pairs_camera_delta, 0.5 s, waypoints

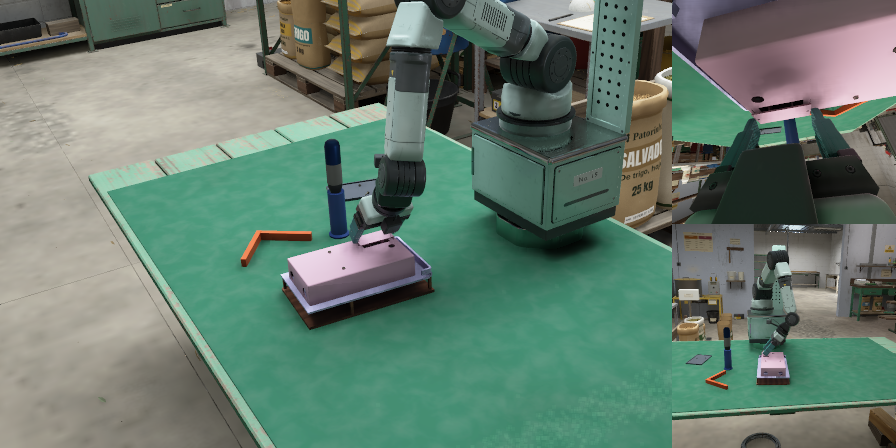R 76 13 1575, -18 44 88, -92 23 -31, 75. Camera 854, -8 -88 -46

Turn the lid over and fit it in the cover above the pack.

position x=+0 y=+4 z=+2 grip=-4
